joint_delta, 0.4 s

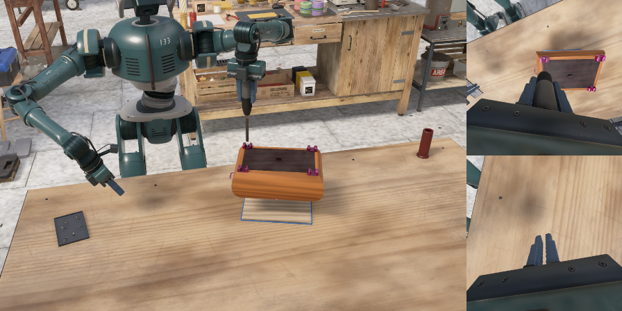R joints 76 44 -93 85 -73 61 -80, 498 -149 105, -5 48 -88, 93 35 14, 8. L joints 116 52 -97 91 107 -103 8, 472 288 378, 0 0 -100, 54 84 0, 32. Torso joints 406. Base. Camera 1783 12 994, -84 15 -53, 19 98 -3

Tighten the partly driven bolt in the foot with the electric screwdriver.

R530494437427391556445501 L501498501498502498500468 B500500500
